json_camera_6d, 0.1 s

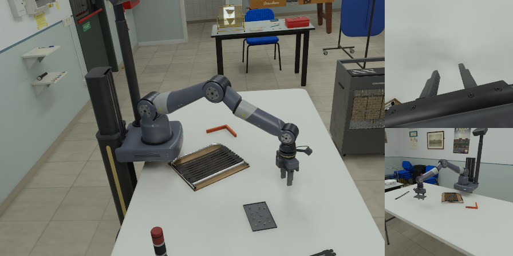R 400 218 1450, 9 88 47, 25 44 -86, 44. Base. Camera 986, -10 -87 -48
{"arm": {"position": [0.400, 0.218, 1.450], "rotation": [0.964, -0.198, 0.175, 0.247, 0.441, -0.863], "gripper": 0.044}, "base": [0.000, 0.000, 0.000]}

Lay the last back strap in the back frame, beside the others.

{"arm": {"position": [0.400, 0.218, 1.451], "rotation": [0.965, -0.197, 0.175, 0.247, 0.441, -0.863], "gripper": 0.044}, "base": [0.009, -0.062, 0.000]}
